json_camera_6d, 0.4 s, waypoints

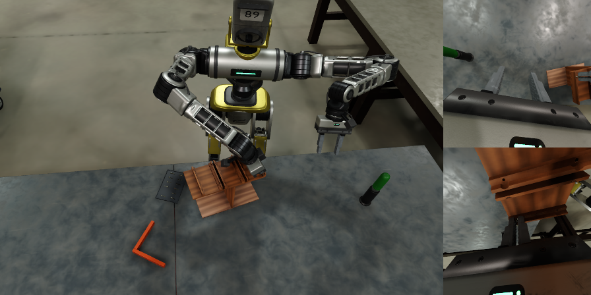R 139 80 1097, 40 42 82, -36 -75 56, 6. L 370 10 1050, -4 89 45, -100 -5 0, 50. Base. Camera 1880, 3 -62 -78
{"right": {"position": [0.139, 0.080, 1.097], "rotation": [-0.843, 0.519, 0.143, -0.364, -0.745, 0.559], "gripper": 0.006}, "left": {"position": [0.370, 0.010, 1.050], "rotation": [-0.025, 0.446, -0.895, -0.999, -0.049, 0.003], "gripper": 0.050}, "base": [0.000, 0.000, 0.000]}

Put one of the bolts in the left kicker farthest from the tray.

{"right": {"position": [0.139, 0.081, 1.098], "rotation": [-0.841, 0.522, 0.141, -0.368, -0.745, 0.557], "gripper": 0.000}, "left": {"position": [0.370, 0.010, 1.050], "rotation": [-0.025, 0.446, -0.895, -0.999, -0.049, 0.003], "gripper": 0.050}, "base": [0.000, 0.000, 0.000]}
